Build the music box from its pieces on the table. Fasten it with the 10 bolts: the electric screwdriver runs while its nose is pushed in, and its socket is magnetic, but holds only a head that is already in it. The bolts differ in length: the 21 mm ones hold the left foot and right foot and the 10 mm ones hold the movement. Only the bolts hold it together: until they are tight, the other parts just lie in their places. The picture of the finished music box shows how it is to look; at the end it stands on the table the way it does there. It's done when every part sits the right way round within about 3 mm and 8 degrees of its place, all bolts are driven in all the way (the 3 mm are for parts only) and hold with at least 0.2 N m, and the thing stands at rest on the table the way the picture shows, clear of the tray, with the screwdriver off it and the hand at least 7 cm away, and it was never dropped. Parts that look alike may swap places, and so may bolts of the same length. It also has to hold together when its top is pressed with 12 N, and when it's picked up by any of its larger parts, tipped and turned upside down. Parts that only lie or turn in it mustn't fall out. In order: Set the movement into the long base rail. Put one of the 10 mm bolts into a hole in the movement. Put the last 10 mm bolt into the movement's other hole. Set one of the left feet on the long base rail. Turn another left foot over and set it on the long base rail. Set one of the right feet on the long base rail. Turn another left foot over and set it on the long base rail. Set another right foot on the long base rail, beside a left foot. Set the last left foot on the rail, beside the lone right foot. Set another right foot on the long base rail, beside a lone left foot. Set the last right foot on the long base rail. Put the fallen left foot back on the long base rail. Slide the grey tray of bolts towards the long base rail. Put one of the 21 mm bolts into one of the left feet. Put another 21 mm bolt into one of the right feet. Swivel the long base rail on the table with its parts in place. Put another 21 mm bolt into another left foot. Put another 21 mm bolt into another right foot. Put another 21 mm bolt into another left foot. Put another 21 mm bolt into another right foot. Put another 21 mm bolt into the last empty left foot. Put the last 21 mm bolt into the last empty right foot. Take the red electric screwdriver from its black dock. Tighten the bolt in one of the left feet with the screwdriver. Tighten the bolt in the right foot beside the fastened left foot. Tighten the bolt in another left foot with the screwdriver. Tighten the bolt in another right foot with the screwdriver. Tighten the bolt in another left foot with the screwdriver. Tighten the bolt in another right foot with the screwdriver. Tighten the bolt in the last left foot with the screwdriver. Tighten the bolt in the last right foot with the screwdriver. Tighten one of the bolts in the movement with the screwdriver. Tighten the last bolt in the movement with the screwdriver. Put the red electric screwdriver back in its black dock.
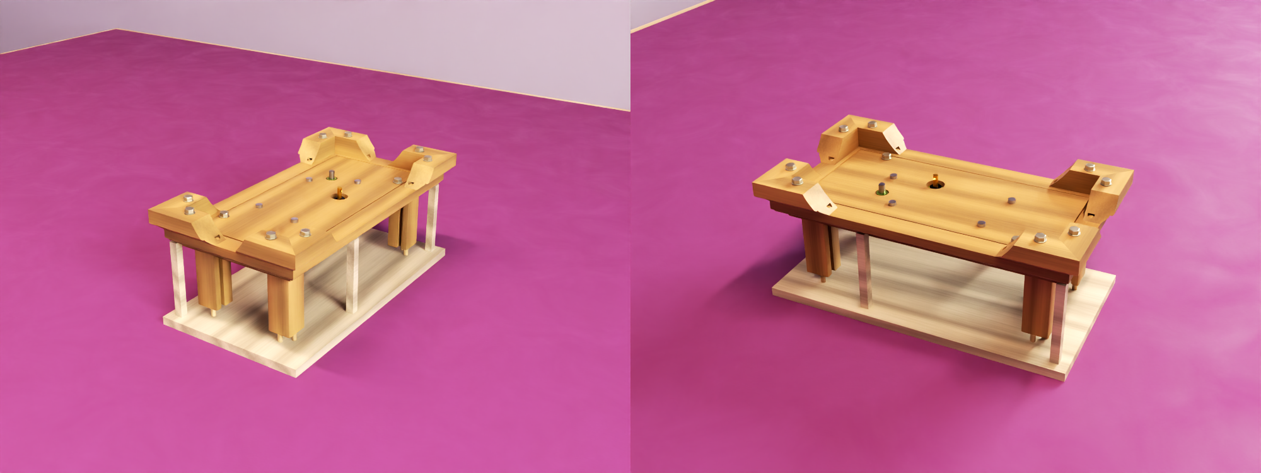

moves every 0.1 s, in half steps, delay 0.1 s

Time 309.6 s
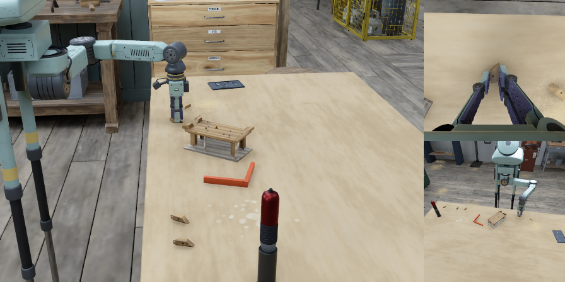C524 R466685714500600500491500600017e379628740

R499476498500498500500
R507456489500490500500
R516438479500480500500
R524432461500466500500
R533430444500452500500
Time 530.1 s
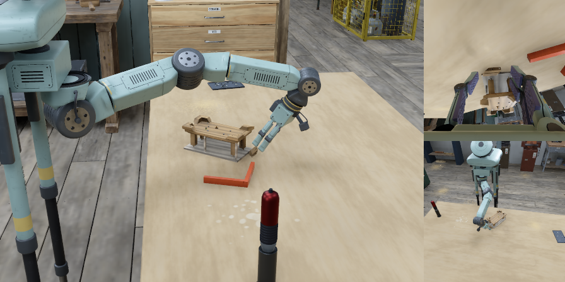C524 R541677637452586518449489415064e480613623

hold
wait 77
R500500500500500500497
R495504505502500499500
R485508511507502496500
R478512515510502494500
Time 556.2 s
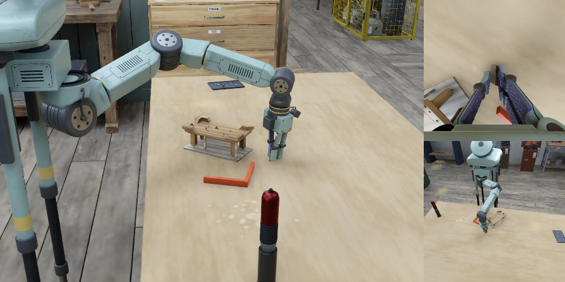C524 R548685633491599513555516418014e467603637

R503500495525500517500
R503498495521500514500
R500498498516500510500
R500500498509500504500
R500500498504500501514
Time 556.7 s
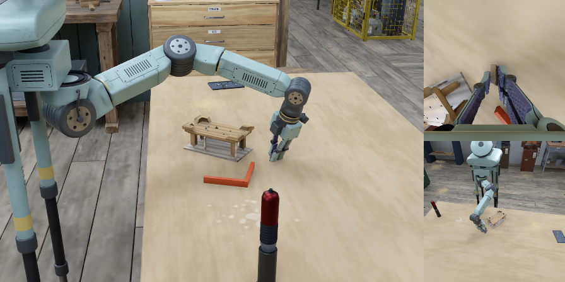C524 R548685632479593531551537423014e475605628

R505496495504500501504
R508494494503500503500
R506496491
R506496491498500500500
R507496489493500494500
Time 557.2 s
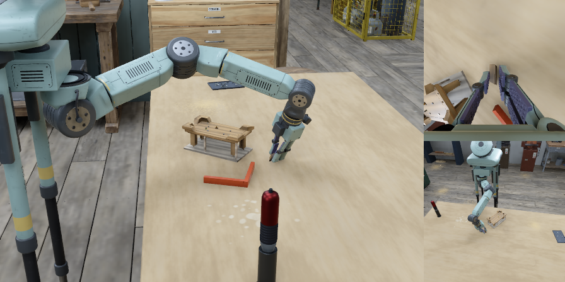C524 R549684630478592533551540424018e477605626

R506496491491500494500
hold
R500496500495500497500
R500490500493500496500
R498486501489500493511
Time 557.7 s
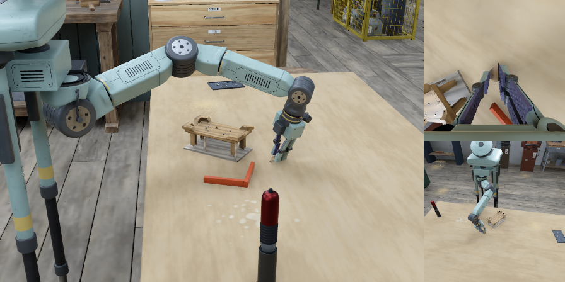C524 R550683629482594528553533422018e475604628

R495488503483500487500
R491494504475500483500
R489494503471500482500
R491494502473500483500
R494494500479500484500
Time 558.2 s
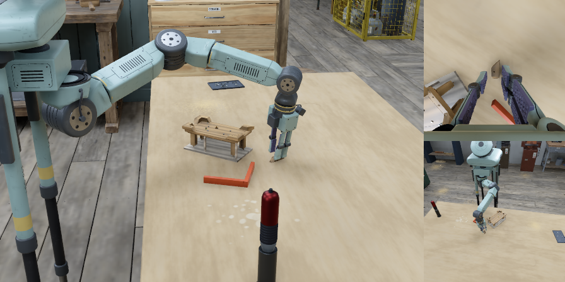C524 R548681629494599509555511417029e464601640

R496496499484500490500
R498498501
hold
hold
hold
hold
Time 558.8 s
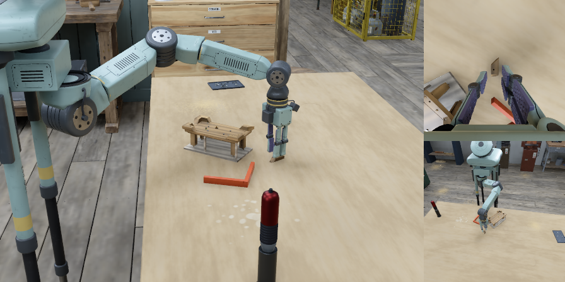C524 R548680630500600500555500417029e460601644

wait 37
R502504500500500500503
R506514501
R510524502500500500497
R508528502
R502522500
R500512500
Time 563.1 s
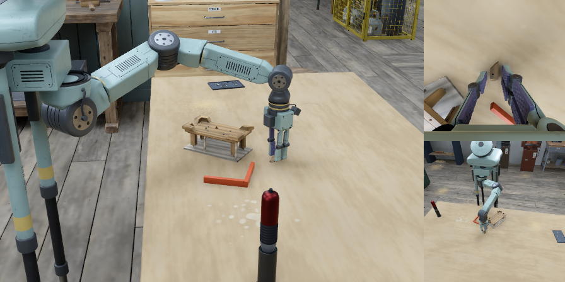C524 R549685630500600500555500417027e462605643

hold
hold
R500500500500500500473
hold
hold
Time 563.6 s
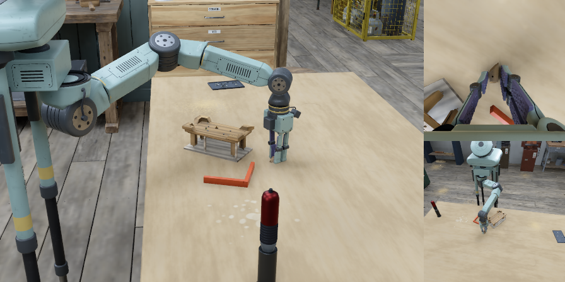C524 R549686630500600500555500417017e462605643

hold
hold
hold
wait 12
R500496500
R500486500
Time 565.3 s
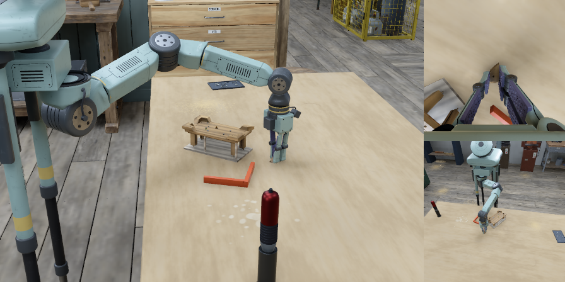C524 R549685630500600500555500417017e462605643

R496466501
R488440507500494500500
R480418515500488500500e470470513
R472410522498484500500e463480524
R462416530498478501500e454494534
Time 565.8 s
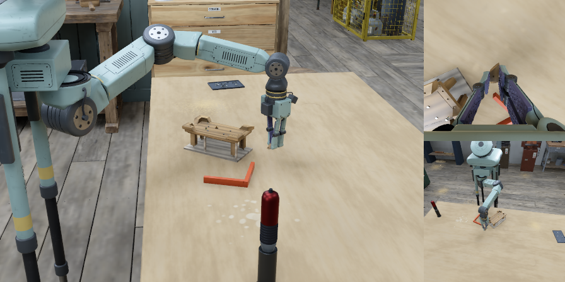C524 R545669632501600500561500421017e456599646

R444438544498468501500e444506542
R431464553498460501500
R425486560497458503500e427508545
R433498551497462503500e436516542
R457516532498476501500
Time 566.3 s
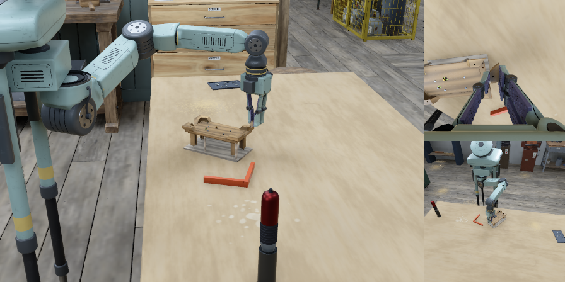C524 R529660645500600498583499445017e439600657

R484524513500490502500
hold
R500506498
hold
R500500502
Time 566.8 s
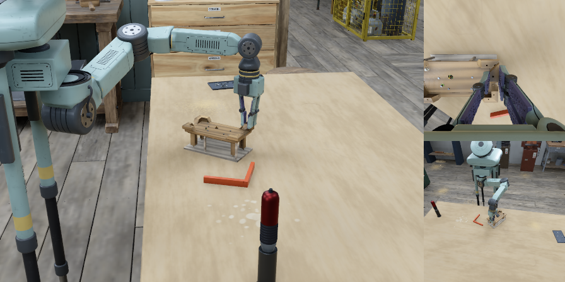C524 R527663647500600498586499448017e437601659

hold
R500500500
hold
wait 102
R500504498
R503512497502500500500
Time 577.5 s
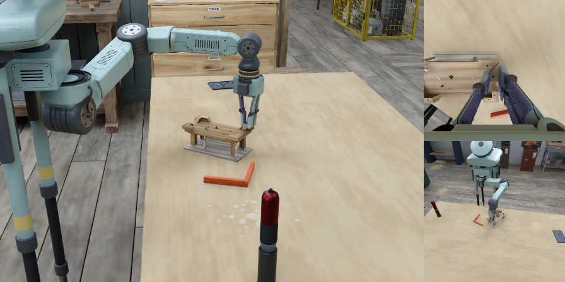C524 R527663647500600498586499448017e437601659

R503518497
R502518499
R500514502
R500510502
R501508502
